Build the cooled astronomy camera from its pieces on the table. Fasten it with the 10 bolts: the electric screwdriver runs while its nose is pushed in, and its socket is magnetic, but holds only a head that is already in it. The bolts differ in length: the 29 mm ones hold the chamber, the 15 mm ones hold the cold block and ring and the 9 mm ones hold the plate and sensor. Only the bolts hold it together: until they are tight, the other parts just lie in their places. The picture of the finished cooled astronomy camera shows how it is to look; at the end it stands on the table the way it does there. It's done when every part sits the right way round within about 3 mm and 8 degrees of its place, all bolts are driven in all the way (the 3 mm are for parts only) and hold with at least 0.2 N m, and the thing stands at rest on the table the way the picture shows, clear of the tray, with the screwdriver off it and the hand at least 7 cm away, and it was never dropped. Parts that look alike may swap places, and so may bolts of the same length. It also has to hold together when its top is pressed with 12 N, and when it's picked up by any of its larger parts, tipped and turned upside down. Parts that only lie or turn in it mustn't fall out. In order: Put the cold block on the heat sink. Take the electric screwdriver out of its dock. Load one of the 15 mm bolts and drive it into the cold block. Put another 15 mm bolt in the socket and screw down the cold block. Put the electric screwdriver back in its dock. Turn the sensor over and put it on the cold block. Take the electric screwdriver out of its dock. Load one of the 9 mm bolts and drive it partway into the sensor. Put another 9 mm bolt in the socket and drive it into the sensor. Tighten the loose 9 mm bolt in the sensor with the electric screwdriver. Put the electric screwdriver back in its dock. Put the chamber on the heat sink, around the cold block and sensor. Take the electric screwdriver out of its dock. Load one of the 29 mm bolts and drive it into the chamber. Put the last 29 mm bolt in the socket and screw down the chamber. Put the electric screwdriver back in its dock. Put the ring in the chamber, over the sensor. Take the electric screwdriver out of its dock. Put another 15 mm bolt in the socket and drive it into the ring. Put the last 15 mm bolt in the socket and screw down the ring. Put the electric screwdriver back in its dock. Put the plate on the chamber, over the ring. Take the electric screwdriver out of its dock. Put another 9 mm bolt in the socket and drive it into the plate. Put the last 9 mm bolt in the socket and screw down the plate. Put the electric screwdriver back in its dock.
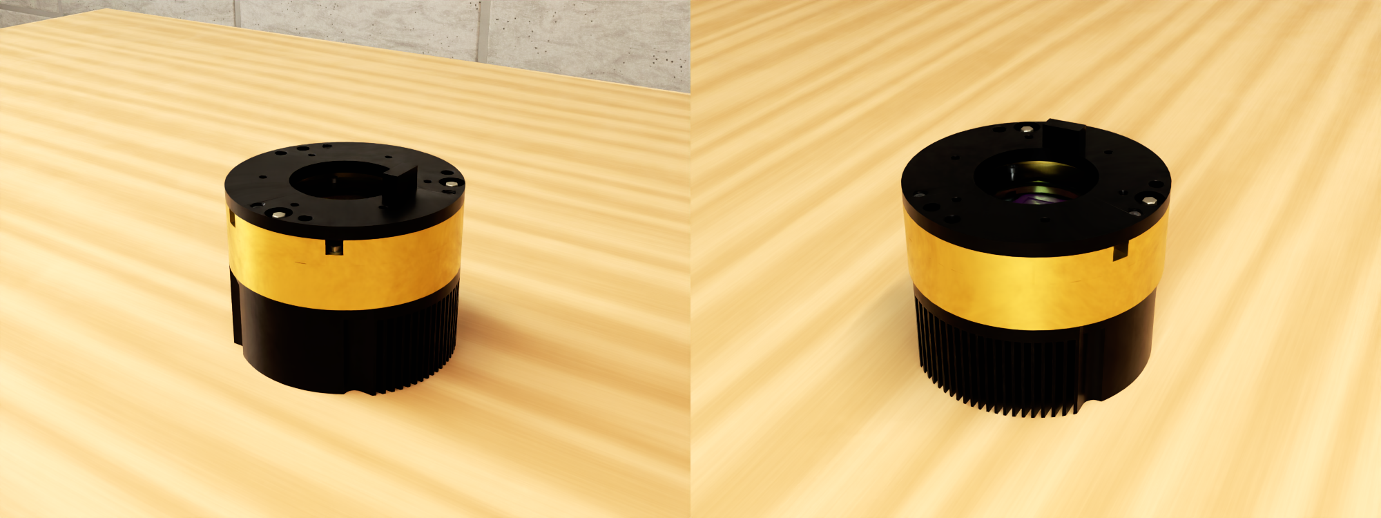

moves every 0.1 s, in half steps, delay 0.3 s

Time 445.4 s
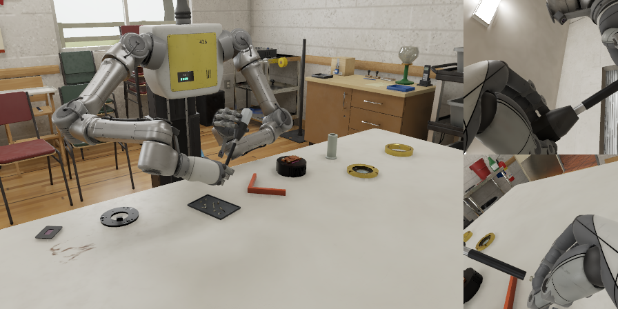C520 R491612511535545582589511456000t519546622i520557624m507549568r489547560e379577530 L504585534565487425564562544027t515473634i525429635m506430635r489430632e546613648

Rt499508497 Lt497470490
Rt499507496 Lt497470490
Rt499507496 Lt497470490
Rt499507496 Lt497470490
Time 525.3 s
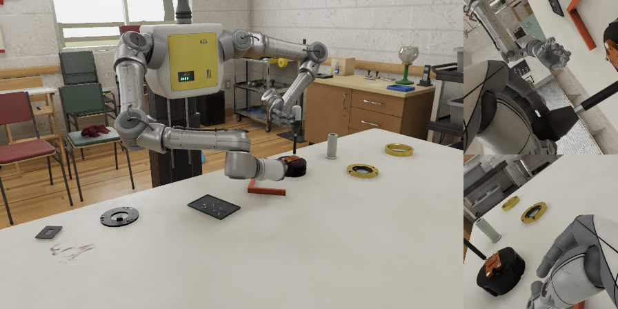C520 R531626551502543590599510493000t518540623i519562624m507547580r489544571e422585532 L558601604570511429571497570027t515473634i525429635m506429635r489430632e593549709

Lt501470490
Lt501470490
Lt501470490
L498504502t501470490
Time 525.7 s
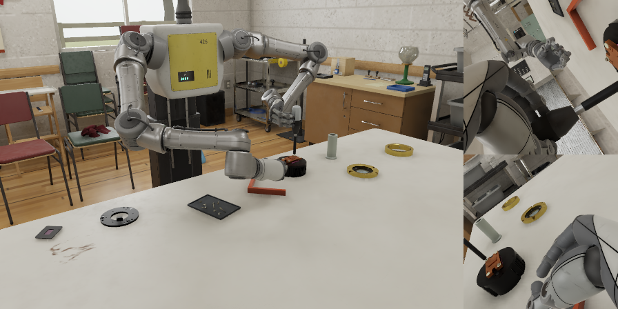C520 R531626551502543590599510493000t518540623i519562624m507547580r489544571e422585532 L558601604570511429571497570027t515473634i525429635m506429635r489430632e593549709

Lt501470490
Lt501470490
Lt501470490
Lt501470490
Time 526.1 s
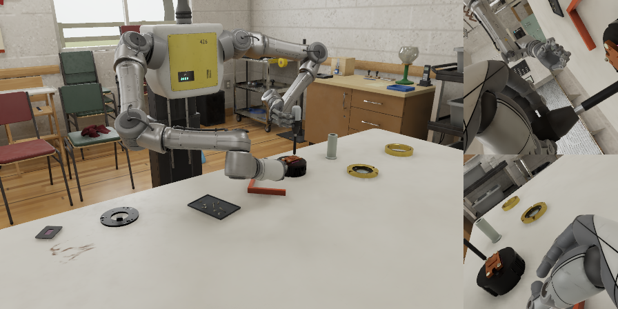C520 R531626551502543590599510493000t518540623i519562624m507547580r489544571e422585532 L558601604570511429571497570027t515473634i525429635m506429635r489430632e593550709

Lt501470490
Lt501470490
L500504502t501470490i499514496
Lt501470490m500509496
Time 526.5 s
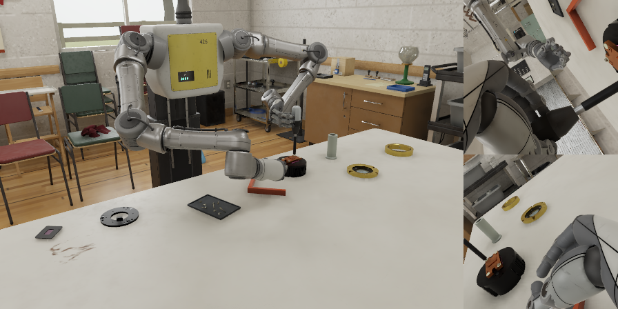C520 R531626551502543590599510493000t518540623i519562624m507547580r489544571e422585532 L558601604570511429571497570027t515473634i525429635m506429635r489430632e593550709

Lt501470490
L498504502t501470490
Lt501470490
Lt501470490
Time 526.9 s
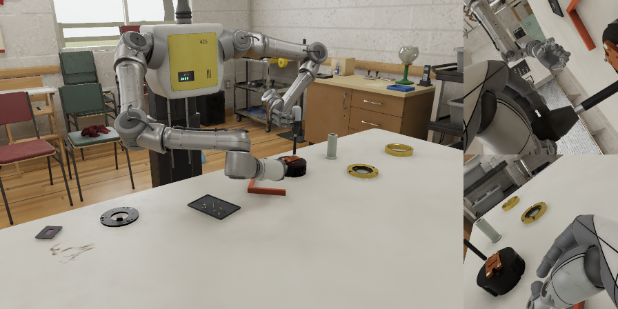C520 R531626551502543590599510493000t518540623i519562624m507547580r489544571e422585532 L558601604570511429571497570027t515473634i525429635m507429635r489430632e593550709

Lt501470490
Lt501470490
Lt501470490
Lt501470490
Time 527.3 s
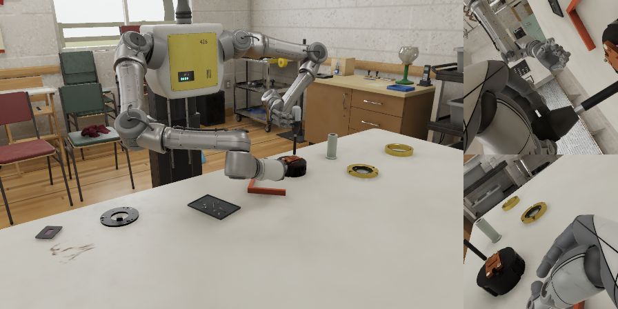C520 R531626551502543590599510493000t518540623i519562624m507547580r489544571e422585532 L558601604570511429571497570027t515473634i525429635m507429635r489430632e593550709

Lt501470490
Lt501470490
Lt501470490
Lt501470490
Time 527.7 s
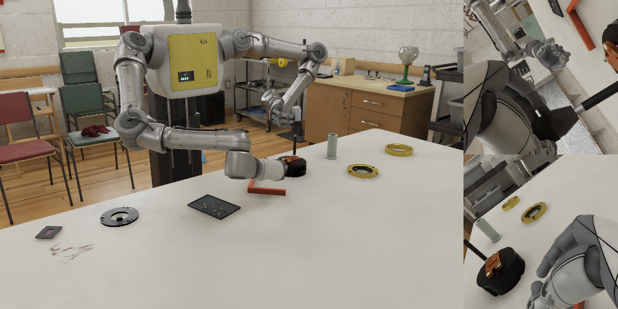C520 R531626551502543590599510493000t518540623i519562624m507547580r489544571e422585532 L558601604570512429571497570027t515473634i525429635m507429635r489430632e593550709

Lt501470490
Lt501470490
Lt501470490
Lt501470490
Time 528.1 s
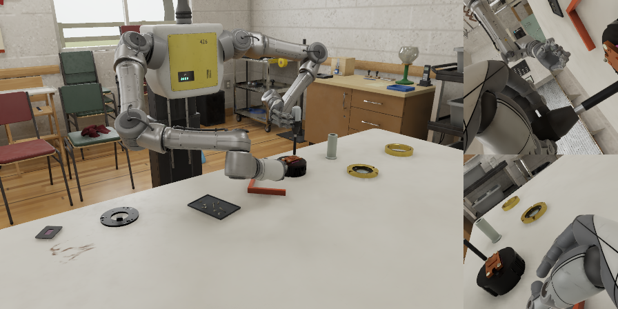C520 R531626551502543590599510493000t518540623i519562624m507547580r489544571e422585532 L558601604570512429571497570027t515473634i525429635m507429635r489430632e593550709

Lt501470490
Lt501470490
L498504502t501470490
Lt501470490i498515495
